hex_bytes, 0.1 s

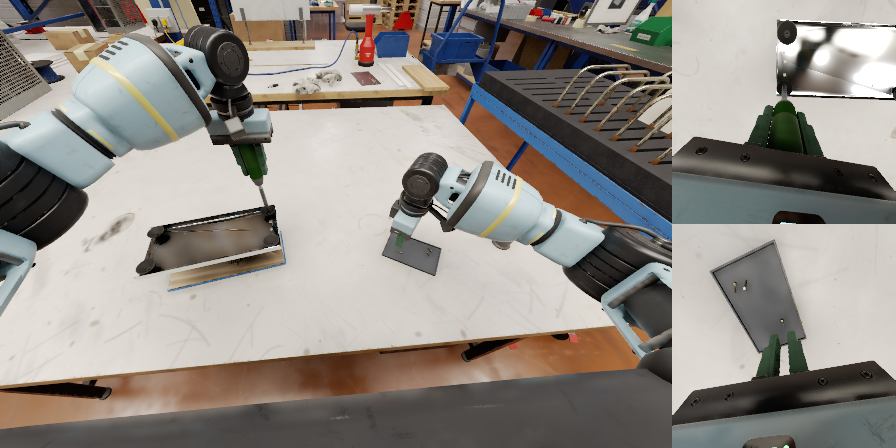R 173 478 356, 0 100 0, -56 0 -83, 12. L -183 302 424, 0 100 0, -100 0 -8, 31. Base. Camera 537, 0 76 65, 100 0 0

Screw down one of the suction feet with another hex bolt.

800800800800800800E40800800800800800800FDB800800800
